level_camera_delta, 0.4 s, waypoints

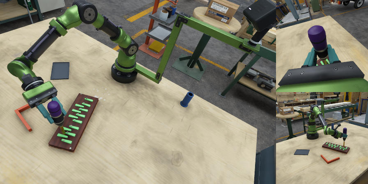R -201 520 297, 68 41 -61, -66 0 -75, 37. Camera 1460, 13 74 65, 98 -18 0

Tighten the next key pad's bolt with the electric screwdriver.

R506500507500500500463
